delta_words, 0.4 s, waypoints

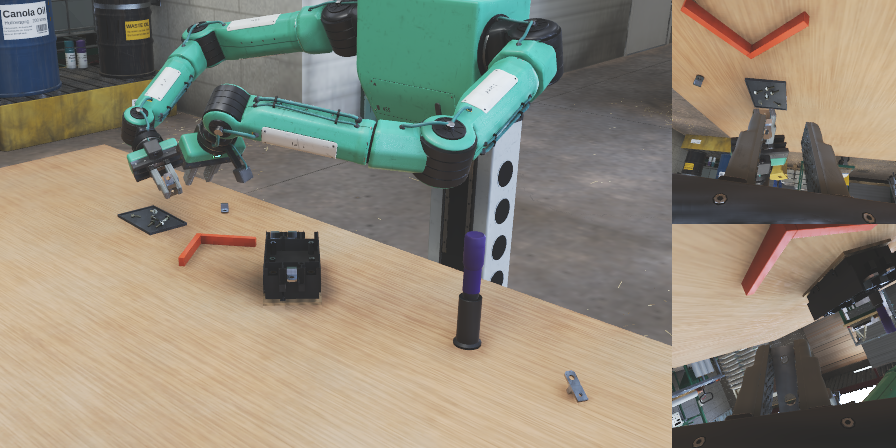R -341 600 1708, 48 45 -76, 88 -25 41, 17. L -254 510 1531, -36 74 57, -85 0 -53, 30. Camera 1479, 0 37 93, 100 -1 0

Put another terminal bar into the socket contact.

R right 61 up 23 near 121 tipnear 25 ccw 3 tipright 1 close 17 L right 0
